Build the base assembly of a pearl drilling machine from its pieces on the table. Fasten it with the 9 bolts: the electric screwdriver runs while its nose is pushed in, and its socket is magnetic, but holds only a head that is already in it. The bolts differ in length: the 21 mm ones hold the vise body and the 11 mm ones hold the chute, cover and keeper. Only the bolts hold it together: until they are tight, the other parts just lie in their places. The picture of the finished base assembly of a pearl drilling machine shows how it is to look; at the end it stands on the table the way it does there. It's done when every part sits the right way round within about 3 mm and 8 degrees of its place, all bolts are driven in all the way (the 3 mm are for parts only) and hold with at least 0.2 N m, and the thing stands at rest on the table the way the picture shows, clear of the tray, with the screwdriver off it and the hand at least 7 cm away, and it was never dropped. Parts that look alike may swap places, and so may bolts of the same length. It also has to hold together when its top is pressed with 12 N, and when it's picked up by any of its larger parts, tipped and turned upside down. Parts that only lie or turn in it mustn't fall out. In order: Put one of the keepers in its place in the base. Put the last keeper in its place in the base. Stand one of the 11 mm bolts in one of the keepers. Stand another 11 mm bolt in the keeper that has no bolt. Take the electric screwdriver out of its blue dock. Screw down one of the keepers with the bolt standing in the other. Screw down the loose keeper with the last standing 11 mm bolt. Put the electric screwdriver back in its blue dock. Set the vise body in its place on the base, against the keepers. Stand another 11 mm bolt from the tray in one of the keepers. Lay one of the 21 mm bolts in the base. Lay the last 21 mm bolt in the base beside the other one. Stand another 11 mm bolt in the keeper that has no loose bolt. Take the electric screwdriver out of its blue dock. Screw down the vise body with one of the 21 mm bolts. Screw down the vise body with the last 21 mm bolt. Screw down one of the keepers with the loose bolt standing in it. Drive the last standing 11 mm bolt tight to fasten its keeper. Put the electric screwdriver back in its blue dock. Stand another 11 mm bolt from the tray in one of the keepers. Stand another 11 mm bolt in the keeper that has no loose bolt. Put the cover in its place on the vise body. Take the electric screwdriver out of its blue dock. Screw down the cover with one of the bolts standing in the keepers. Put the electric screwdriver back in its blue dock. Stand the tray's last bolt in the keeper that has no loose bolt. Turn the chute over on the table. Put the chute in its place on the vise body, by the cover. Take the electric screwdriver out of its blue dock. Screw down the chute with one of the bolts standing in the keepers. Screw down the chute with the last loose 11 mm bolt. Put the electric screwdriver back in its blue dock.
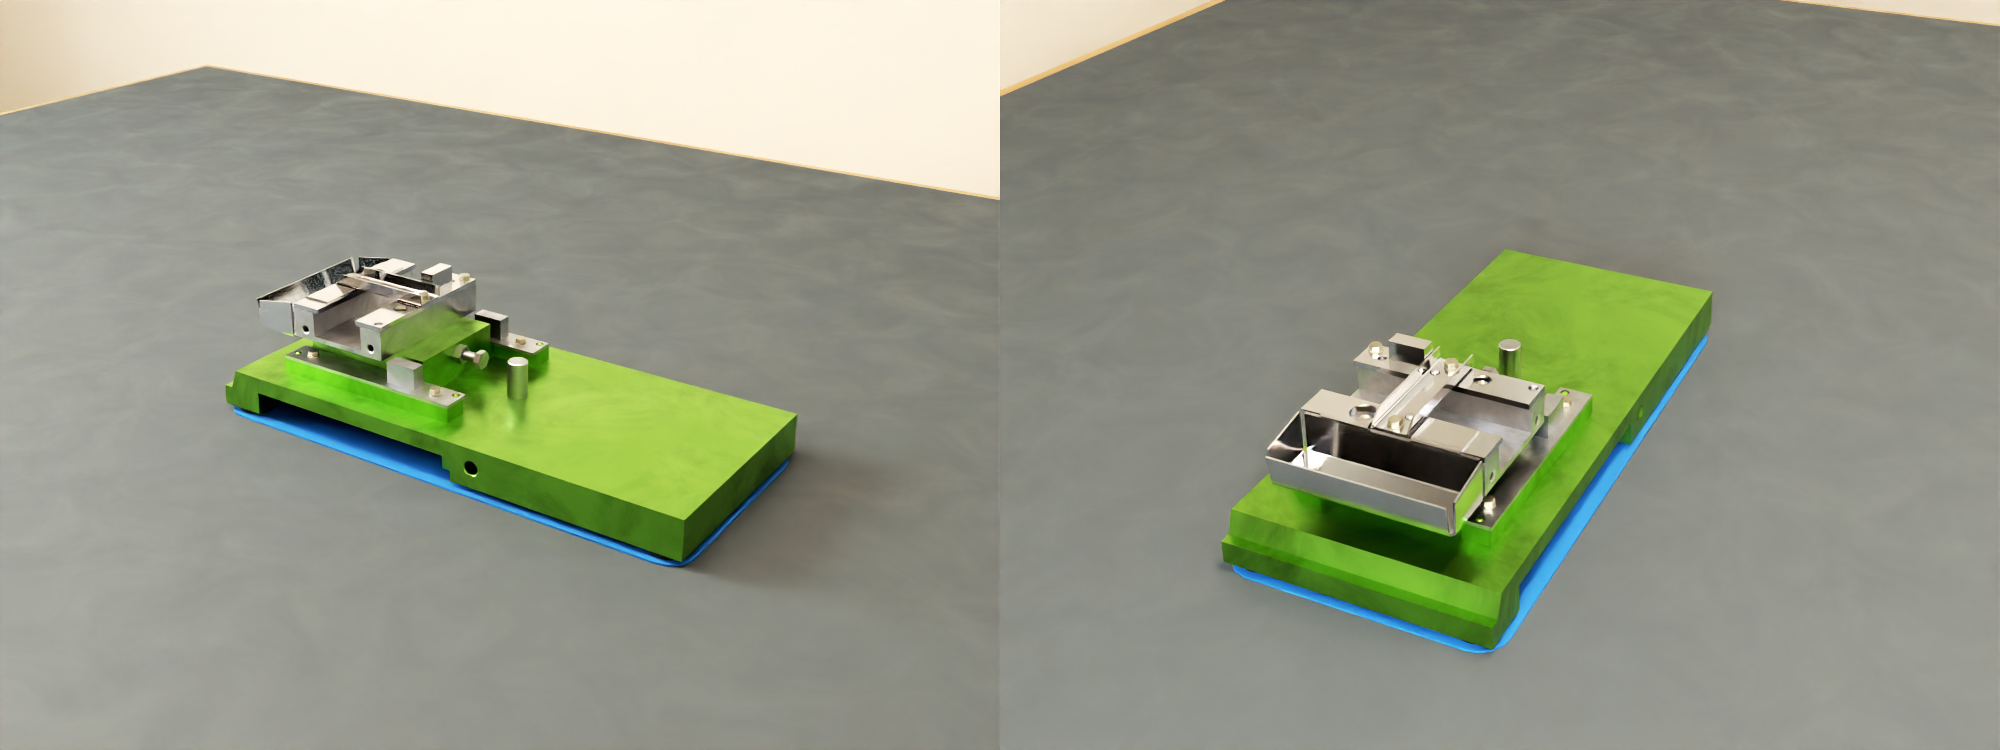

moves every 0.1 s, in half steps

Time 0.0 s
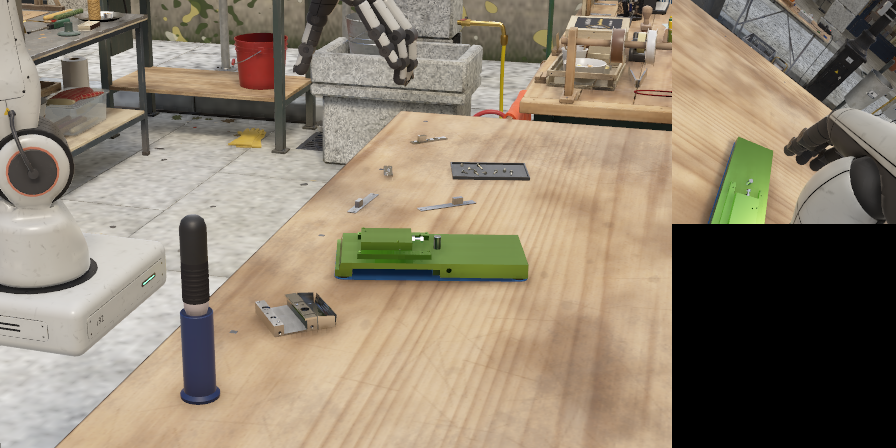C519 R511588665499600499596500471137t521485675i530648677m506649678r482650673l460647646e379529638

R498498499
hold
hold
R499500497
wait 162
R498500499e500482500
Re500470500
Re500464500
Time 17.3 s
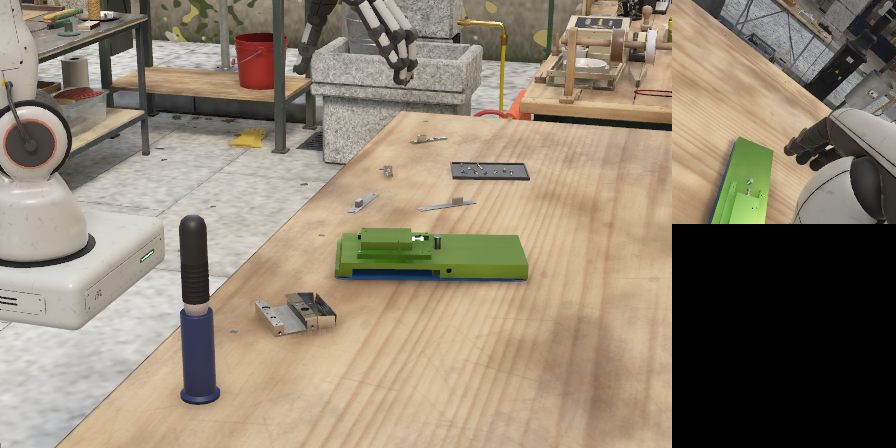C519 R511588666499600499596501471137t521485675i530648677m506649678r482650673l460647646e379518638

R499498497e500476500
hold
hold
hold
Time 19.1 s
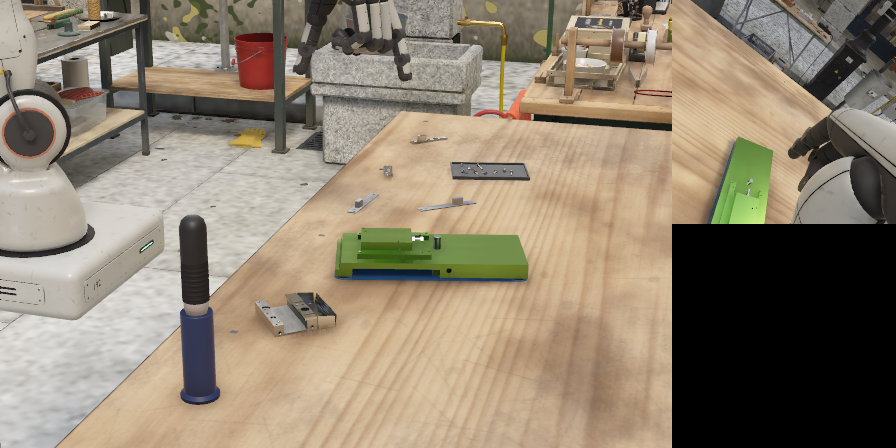C519 R511588665499600499596500470100t521484675i522648676m508563612r485557606l470553608e379515638

Rm500499494r501499494l500501478
Rm500500498r501500497
Rr500500497l501501496
Rr500500497
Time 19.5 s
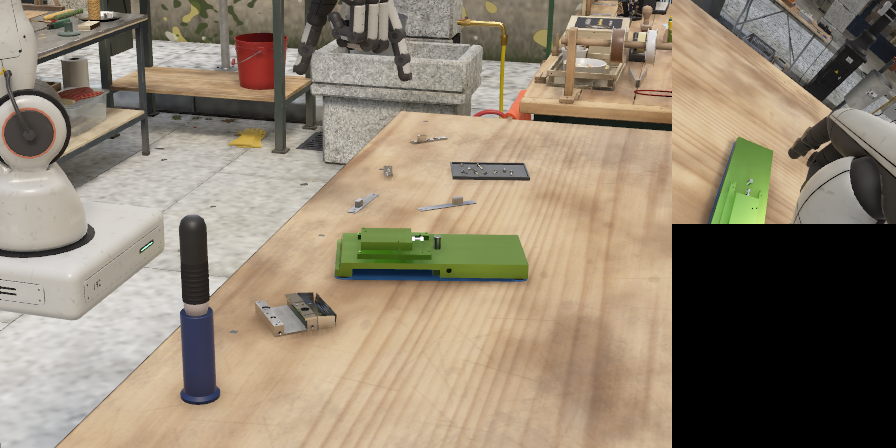C519 R511588665499600499596500471100t521484675i522648676m509562606r486556598l470555586e379515638

Rr500500497l500501498
Rl500500499
Rr500501498
Rr500501498
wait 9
R508494508500496496500t500505501i500487502
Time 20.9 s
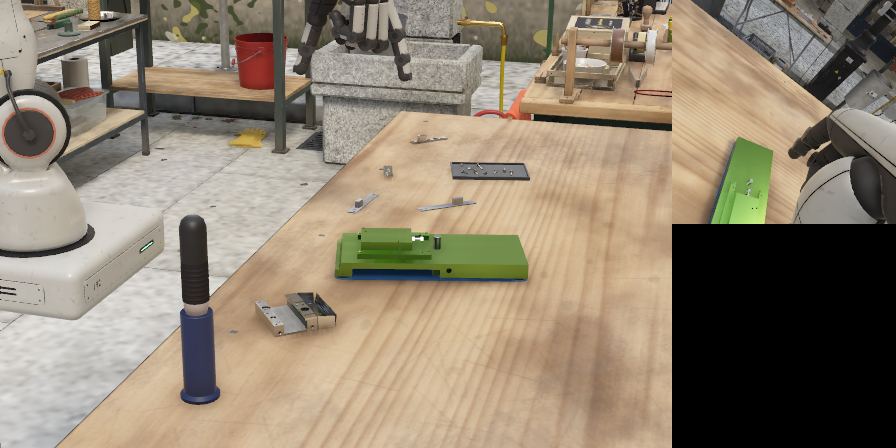C519 R511588665499600499596500471100t521484675i522648676m509562606r486557594l470555584e379515638

R524486521497490488500t500511501i500482502
R535484534491484479500t500512501i500483501
R540488545489476469500t500513500i500487500
R542498555490468463500t500512500i500487500
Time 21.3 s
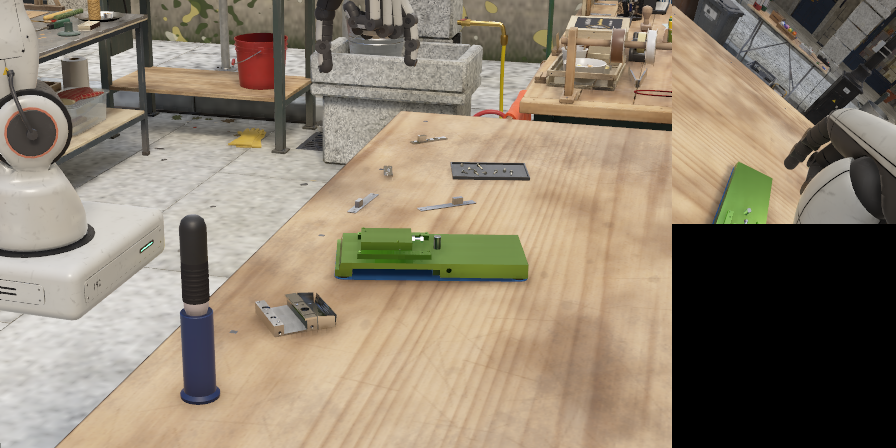C519 R519585672514599494597485483075t522498677i522627678m509562606r486557594l470555584e380515637

R545506564489460459500t500512500i500487500
R543514568492456462500t500513500i500487494
R535518562497454471500t500512500i500488486
R527520555500454478500t500510499i501488480
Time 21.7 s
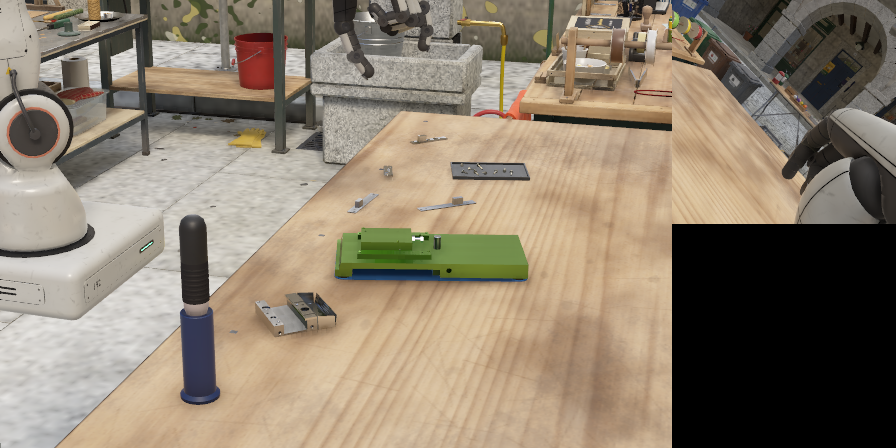C519 R530587687540591496591461515049t522515677i522608671m509562606r486557594l470555584e382515638

R516516539502466486500t500509494i502490486
R506510522502478494500t500510486i502490493
R502508516503482499500t500509484i501490499
R507504514503484497500t501507485i501488500
